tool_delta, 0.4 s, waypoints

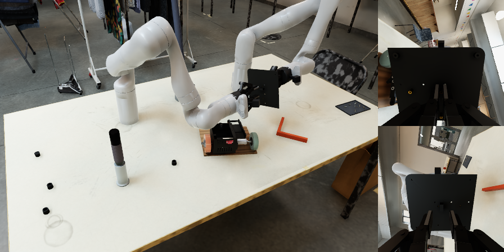R 271 575 1028, 73 4 68, 15 96 -22, 30. L 340 571 1097, -73 0 -69, -18 -97 19, 5. Camera 787, 1 59 81, 100 -1 0

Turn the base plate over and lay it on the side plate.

R496501526503502501500 L500501500500500500495
